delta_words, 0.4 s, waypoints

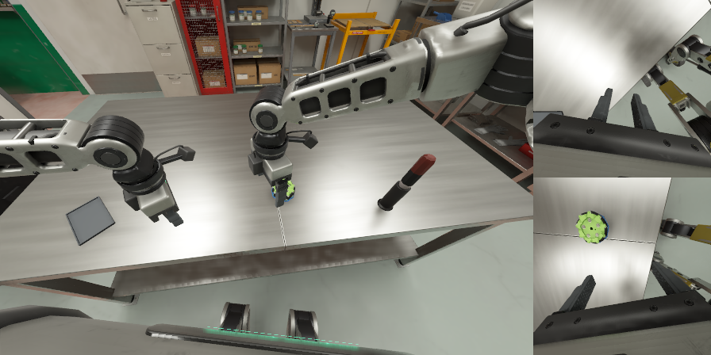R 8 364 277, 0 100 0, 42 0 -91, 99. L -215 373 201, 0 100 0, 57 0 -82, 34. Base. Head 5 50. Camera 521, 0 77 64, 100 0 0

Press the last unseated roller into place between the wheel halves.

done
